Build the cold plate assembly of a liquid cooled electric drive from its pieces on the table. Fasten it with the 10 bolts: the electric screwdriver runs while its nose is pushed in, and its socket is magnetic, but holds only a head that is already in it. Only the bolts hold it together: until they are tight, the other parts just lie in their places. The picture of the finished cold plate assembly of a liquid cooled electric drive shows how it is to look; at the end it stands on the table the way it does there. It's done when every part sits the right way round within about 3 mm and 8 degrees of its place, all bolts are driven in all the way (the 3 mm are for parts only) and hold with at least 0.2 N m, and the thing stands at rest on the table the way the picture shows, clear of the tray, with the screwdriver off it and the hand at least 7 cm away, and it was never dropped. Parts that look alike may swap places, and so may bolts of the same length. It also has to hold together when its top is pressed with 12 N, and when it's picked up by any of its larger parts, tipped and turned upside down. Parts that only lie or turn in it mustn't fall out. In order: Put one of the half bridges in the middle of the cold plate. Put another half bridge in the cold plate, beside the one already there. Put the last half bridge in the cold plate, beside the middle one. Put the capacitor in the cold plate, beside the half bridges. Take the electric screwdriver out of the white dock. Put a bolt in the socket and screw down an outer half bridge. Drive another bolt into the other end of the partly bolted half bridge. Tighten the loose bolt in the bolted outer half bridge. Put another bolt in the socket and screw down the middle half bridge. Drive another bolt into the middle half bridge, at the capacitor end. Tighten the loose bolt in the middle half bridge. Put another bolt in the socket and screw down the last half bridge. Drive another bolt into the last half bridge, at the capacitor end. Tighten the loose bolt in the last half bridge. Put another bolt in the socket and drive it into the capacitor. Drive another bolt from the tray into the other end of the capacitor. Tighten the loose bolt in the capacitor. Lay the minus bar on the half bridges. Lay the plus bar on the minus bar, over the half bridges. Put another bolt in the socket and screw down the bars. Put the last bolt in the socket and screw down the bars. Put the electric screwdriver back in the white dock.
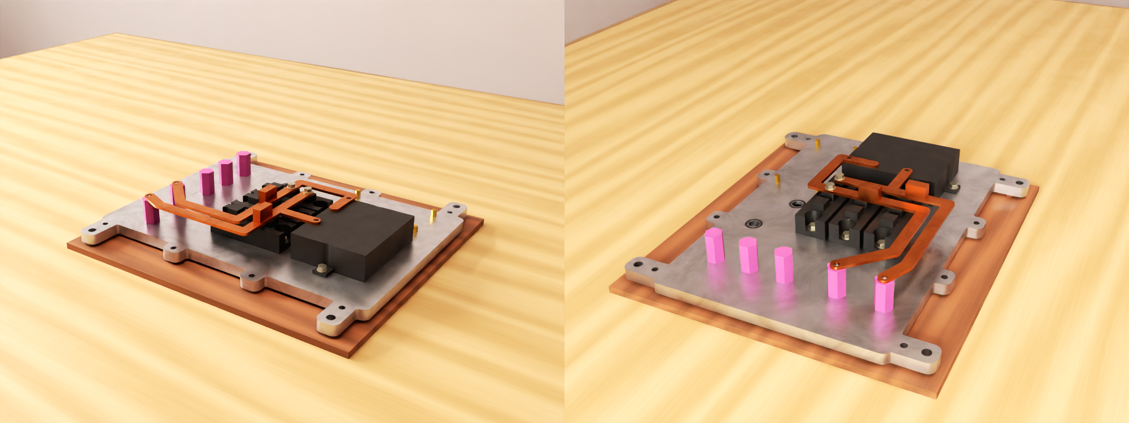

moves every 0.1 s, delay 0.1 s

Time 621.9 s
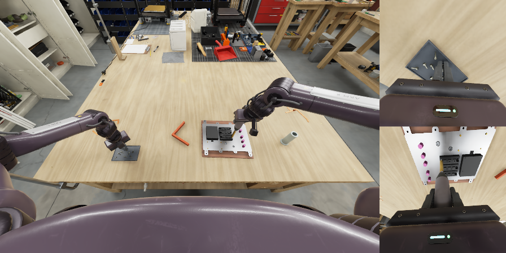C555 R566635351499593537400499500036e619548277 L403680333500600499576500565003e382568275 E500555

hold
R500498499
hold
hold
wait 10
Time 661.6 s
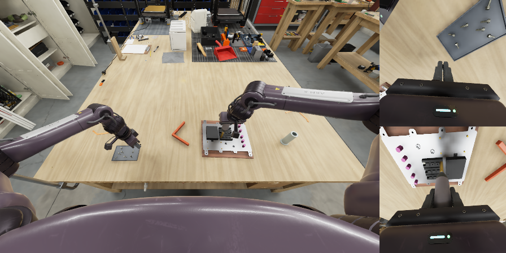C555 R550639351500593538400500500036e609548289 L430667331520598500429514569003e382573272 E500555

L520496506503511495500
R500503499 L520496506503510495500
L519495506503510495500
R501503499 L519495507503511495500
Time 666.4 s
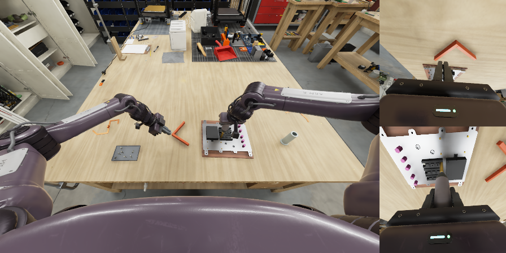C555 R550641351500593537400499500036e609548289 L473657347556583500500500600003e395576287 E500555

hold
hold
hold
hold
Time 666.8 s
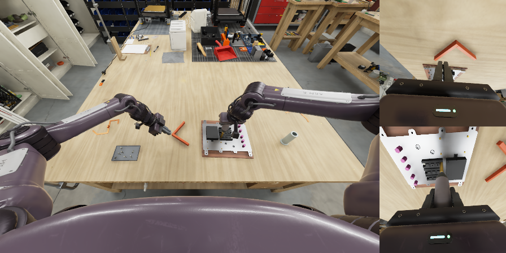C555 R550641351500593537400499500036e609548289 L473657347556583500500500600003e395576287 E500555

hold
hold
hold
hold
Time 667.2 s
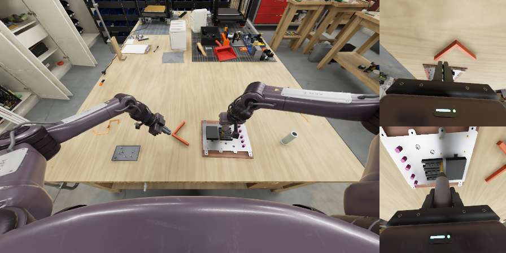C555 R550641351500593537400499500036e609548289 L473657347556583500500500600003e395576287 E500555

hold
hold
hold
hold
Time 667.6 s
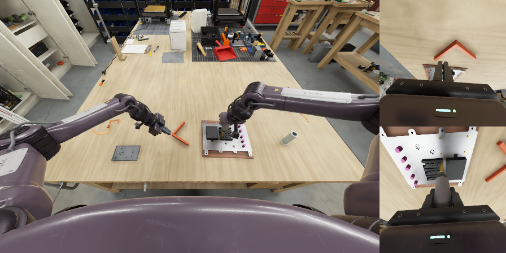C555 R550641351500593537400499500036e609548289 L473657347556583500500500600003e395576287 E500555

hold
hold
hold
hold
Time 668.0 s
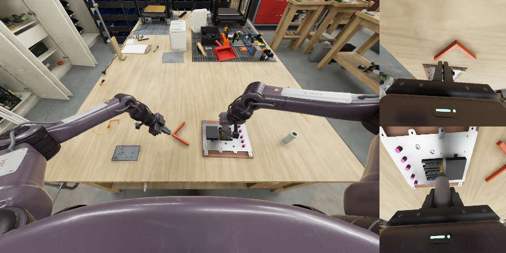C555 R550641351500593537400499500036e609548289 L473657347556583500500500600003e395576287 E500555

hold
hold
hold
hold
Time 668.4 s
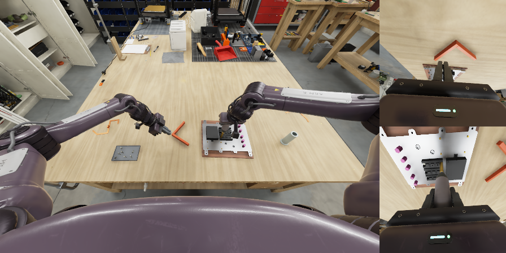C555 R550641351500593537400499500036e609548289 L473657347556583500500500600003e395576287 E500555

hold
hold
hold
hold
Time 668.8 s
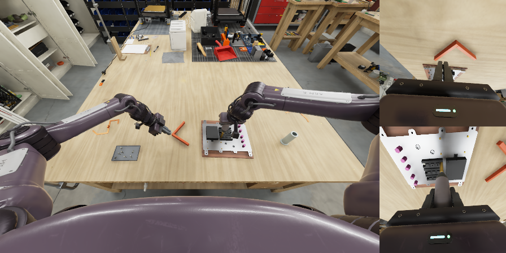C555 R550641351500593537400499500036e609548289 L473657347556583500500500600003e395576287 E500555

hold
hold
hold
hold
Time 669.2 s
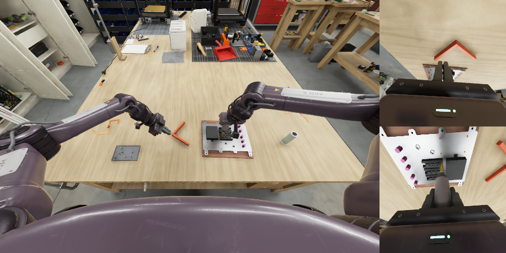C555 R550641351500593537400499500036e609548289 L473657347556583500500500600003e395576287 E500555

hold
hold
hold
hold
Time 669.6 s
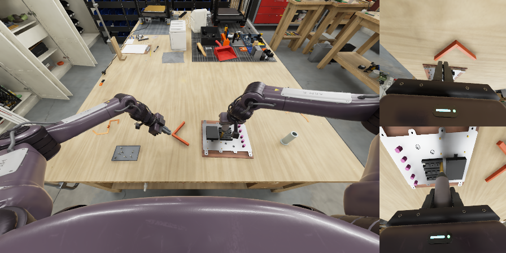C555 R550641351500593537400499500036e609548289 L473657347556583500500500600003e395576287 E500555

R500501499
R500498498
R500493498
R500487498
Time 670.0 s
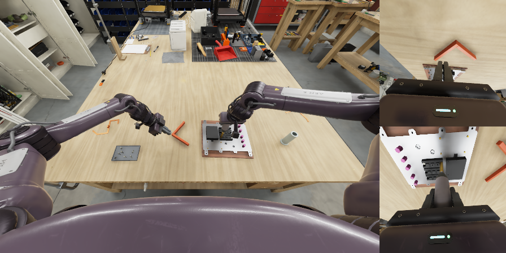C555 R550640351500593538400500500036e609548289 L473657347556583500500500600003e395576286 E500555

R500477498
R502470498500499500500
R506471499
R514477500500497499500
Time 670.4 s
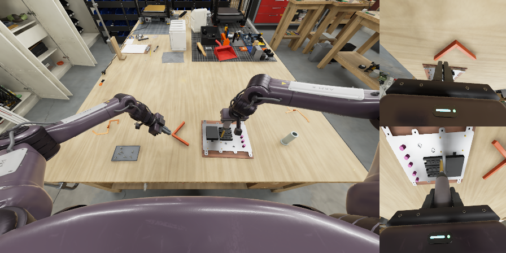C555 R551630351499593537400499499036e611544286 L472657346556583500500500600003e395576286 E500555

R525485499500494499500
R531494498500493500500e519499476
R530502498500493500500
R521507498500495500500
